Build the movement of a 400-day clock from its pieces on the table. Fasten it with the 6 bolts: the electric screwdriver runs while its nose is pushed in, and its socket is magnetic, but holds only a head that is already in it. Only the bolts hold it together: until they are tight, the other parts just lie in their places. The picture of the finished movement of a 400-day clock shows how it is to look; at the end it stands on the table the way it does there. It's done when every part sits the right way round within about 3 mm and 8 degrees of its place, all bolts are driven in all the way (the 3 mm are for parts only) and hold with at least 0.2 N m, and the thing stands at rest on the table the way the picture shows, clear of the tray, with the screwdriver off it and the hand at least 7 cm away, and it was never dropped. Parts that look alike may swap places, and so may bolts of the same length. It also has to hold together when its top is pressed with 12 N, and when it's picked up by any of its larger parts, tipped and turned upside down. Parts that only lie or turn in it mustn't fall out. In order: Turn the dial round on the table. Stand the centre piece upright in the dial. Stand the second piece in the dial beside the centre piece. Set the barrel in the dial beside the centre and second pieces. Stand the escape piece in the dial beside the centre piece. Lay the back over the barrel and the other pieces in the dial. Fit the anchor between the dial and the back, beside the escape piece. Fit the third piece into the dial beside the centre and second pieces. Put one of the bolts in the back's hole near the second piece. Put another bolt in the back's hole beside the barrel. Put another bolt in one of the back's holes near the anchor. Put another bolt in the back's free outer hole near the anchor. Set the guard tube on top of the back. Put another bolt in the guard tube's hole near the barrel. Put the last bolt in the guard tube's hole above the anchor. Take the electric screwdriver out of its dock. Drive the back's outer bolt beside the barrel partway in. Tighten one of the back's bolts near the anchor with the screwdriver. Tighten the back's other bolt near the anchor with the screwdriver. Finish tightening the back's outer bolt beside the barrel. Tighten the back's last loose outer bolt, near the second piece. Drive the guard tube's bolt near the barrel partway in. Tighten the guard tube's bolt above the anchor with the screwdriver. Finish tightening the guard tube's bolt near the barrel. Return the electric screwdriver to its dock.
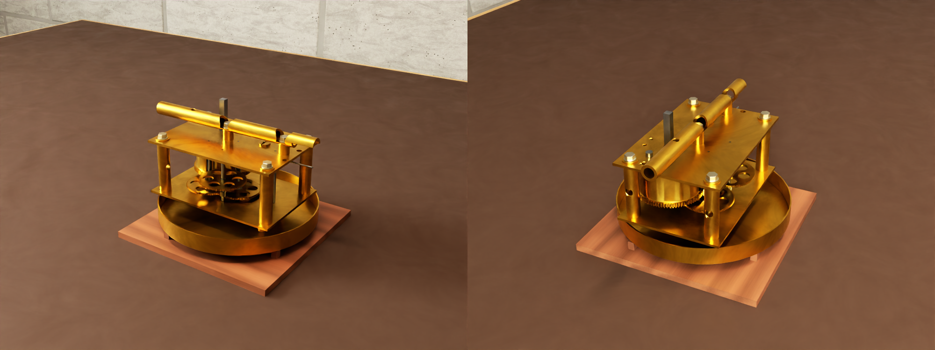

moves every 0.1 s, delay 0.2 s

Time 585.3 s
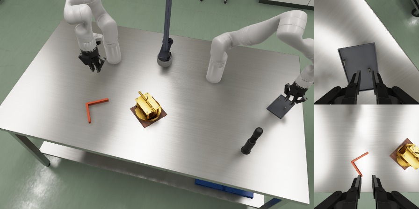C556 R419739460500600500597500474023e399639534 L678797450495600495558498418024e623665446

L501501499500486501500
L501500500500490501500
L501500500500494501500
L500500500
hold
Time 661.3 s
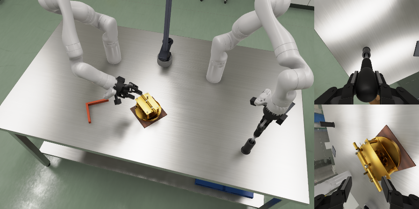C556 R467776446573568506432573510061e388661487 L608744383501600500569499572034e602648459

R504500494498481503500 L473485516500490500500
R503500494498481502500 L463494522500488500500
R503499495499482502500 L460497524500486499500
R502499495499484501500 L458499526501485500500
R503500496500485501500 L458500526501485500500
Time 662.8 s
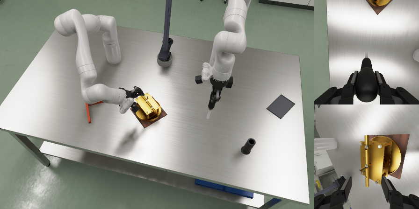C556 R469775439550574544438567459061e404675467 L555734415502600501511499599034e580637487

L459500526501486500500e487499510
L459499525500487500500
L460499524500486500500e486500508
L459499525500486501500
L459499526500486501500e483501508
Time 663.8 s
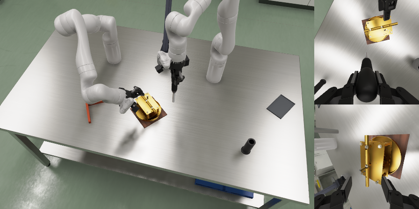C556 R469775439550574544438567459061e404675467 L513734440501600502460499592034e565637496

L458501526500486500500
L459501527500486500500
L461501526500486500500
L468502520500489500500e477507507
L479505513500493500500
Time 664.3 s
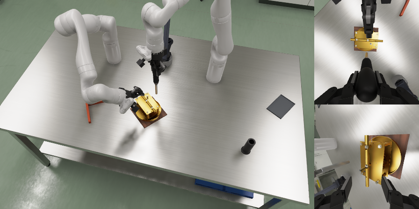C556 R469775439550574544438567459061e404675467 L490735454501600502437499578034e553640499

L490506505
hold
L500501500
hold
L500499500
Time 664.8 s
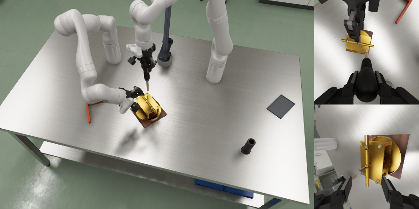C556 R469775439550574544438567459061e404675467 L481737460501600502429500570034e545642501

L500498500500499500500
hold
hold
hold
hold
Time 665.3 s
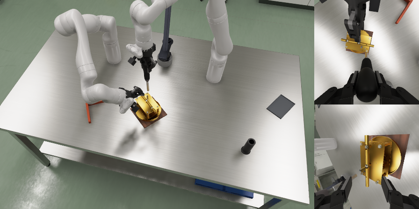C556 R469775439550574544438567459061e404675467 L481737460501600502428499569034e545642501

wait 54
Le502499496
hold
hold
hold
hold
hold
L500500498501500501500
L500503494502500501500
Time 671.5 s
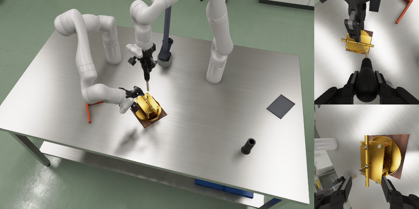C556 R469775439550574544438567459061e404675467 L481737460501600502428499569034e546642500

L500505490503500502500
L499507490504500502500
L499505492503500502500
L499504496
hold
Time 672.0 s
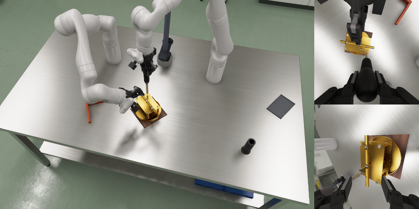C556 R469775439550574544438567459061e404675467 L481740456499600507428494569034e545642497

hold
hold
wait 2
Le504499492
hold
hold
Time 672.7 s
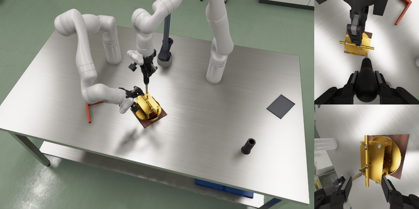C556 R469775439550574544438567459061e404675467 L480741456498600507428494569034e544643496

hold
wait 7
L501499501
hold
hold
hold
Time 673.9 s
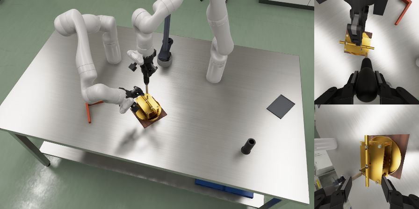C556 R469775439550574544438567459061e404675467 L481741456498600507428494569034e546642494

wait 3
L500500500
L500501499
L500502499501500500500
L500502499
L500501500501494499500
L500501500500480498500e492502511
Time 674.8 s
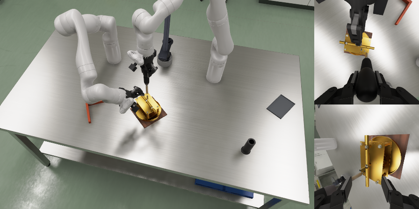C556 R469775439550574544438567459061e404675467 L481741456498600508428493569034e545642494

L500501500500468498500e486504521
L500500500500463498500e483505526
L499500500500462498500e481507526
L499500500500479498500
L500499500500508500500e504498494
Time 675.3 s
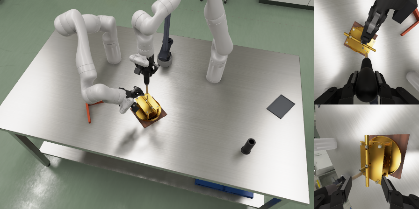C556 R469775439550574544438567459061e404675467 L481742456497600509407495536034e540644501

L501499500499530502500e516494479
L501498500499537503500e520493476
L500499500499538503500e517495476
L500499500499537502500e515497476
L500499500499536502500e514498477
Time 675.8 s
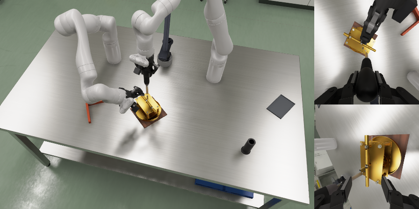C556 R469775439550574544438567459061e404675467 L481742456498600508413494549034e542643498

L500499500500536502500e513499477
L500499499500536502500e512500477
L500499499500531502500
L500499500500523502500
L500500500500503501500
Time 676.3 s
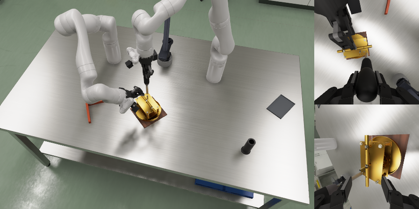C556 R469775439550574544438566459061e404675467 L480742456500600508463493593034e549642486

L500500501500481499500e494499513
L500499500501467498500e488500522
L500499501500464497500e487501524
L500499501500464497500e487502523
L500500500500475498500
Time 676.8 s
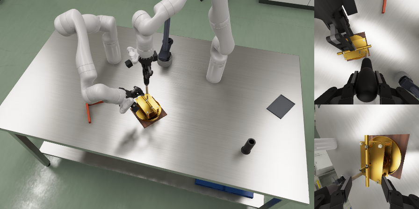C556 R469775439550574544438567459061e404675467 L480742456499600508457492590034e548642489

L500500499500489499500
L500500500
hold
hold
hold
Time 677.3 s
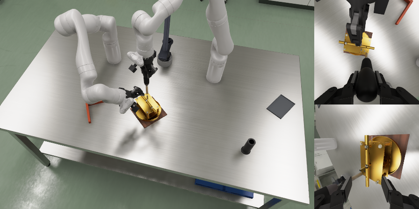C556 R469775439550574544438567459061e404675467 L481742456498600508428493569034e544643495

hold
hold
hold
hold
hold
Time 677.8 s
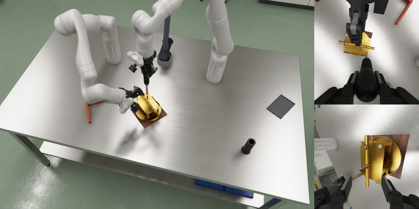C556 R469775439550574544438567459061e404675467 L481742456498600508428493569034e544643495

hold
hold
hold
hold
hold
hold
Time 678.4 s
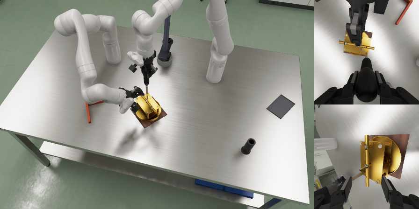C556 R469775439550574544438567459061e404675467 L481742456498600508428493569034e545643495

hold
hold
L500499500
hold
hold
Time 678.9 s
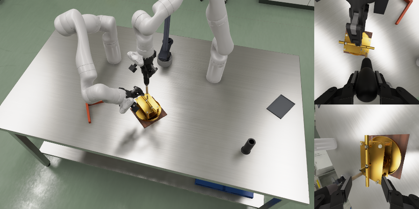C556 R469775439550574544438567459061e404675467 L481742456498600508428493569034e545643495

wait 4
L499499501499500499500
L499498503498500499500
L498498505497500499500
L498498506497500499500
L498498505497500498500
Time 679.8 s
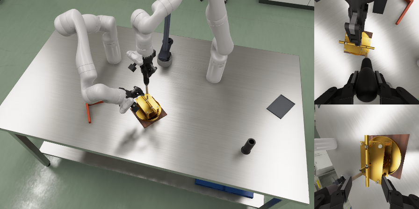C556 R469775439550574544438567459061e404675467 L480742457499600506428495569034e544643495

L498498504
hold
L499499501500500500500
hold
hold
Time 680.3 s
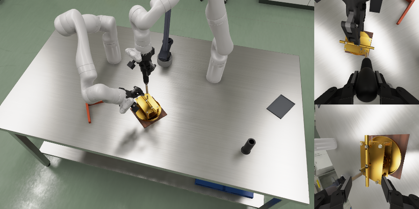C556 R469775439550574544438567459061e404675467 L479742459501600503428499569034e544642497

hold
Le506499493
Le506499493
hold
hold
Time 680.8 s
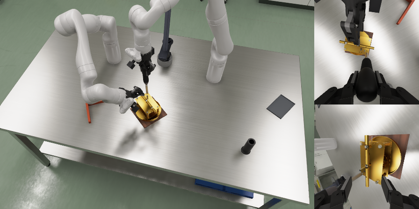C556 R469775439550574544438567459061e404675467 L479742459501600502428499569034e544642497

hold
hold
hold
hold
hold
hold
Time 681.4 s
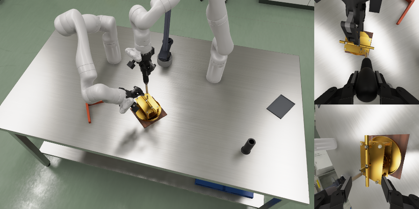C556 R469775439550574544438567459061e404675467 L479742459501600503428499569034e545642496

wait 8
L499501500
L500503499
L500504500
L500503500
L500504500
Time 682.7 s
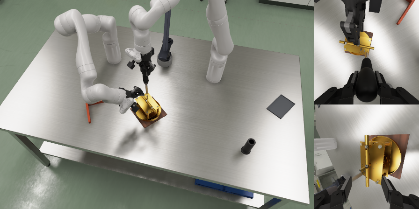C556 R469775439550574544438567459061e404675467 L479742459501600503428499569034e545642495

L500505500
hold
L500505501
hold
L501505500
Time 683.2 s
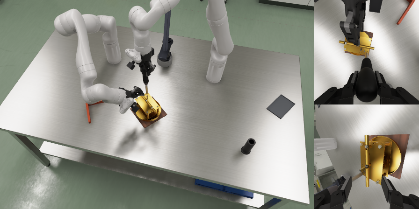C556 R469775439550574544438567459061e404675467 L479743458501600503428499569034e544643495

L501505500
hold
hold
hold
hold
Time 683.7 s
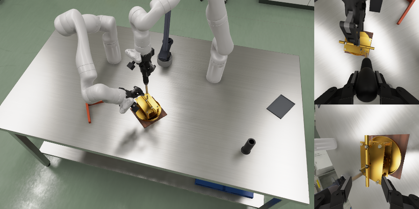C556 R469775439550574544438567459061e404675467 L479743458501600503428499569034e545643495

hold
hold
hold
hold
hold
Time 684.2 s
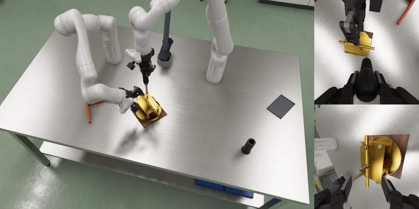C556 R469775439550574544438567459061e404675467 L479743458501600503428499569034e544643495

L500502500
L501500500
L501500500
L501500500
L500500500
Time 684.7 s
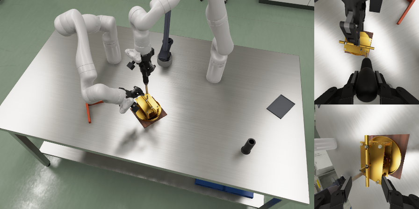C556 R469775439550574544438567459061e404675467 L479743458501600503428499569034e544643495

hold
hold
hold
hold
hold
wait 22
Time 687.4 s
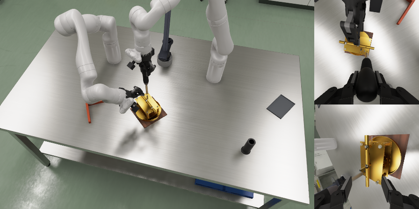C556 R469775439550574544438567459061e404675467 L479743458501600503428499569034e545642495

hold
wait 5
L500499500
L500498500
L500496501
L500494500
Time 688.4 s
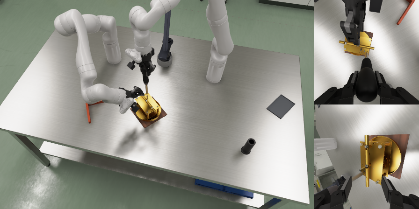C556 R469775439550574544438567459061e404675467 L479743458501600503428499569034e545642495

L500492500
L499491500
L500490500
L501485500
L505478498
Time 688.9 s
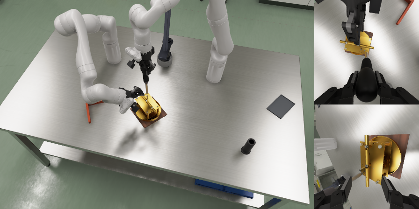C556 R469775439550574544438567459061e404675467 L479740459501600503428499569034e545642495

L513470496
L522466494
L527464490
L528466485
L525470480
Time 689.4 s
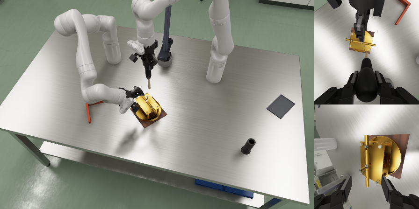C556 R469775439550574544438567459061e404675467 L484728457501600503428499569034e552640496

L519478476
L512488470
L504500466
L494514466
L484524469
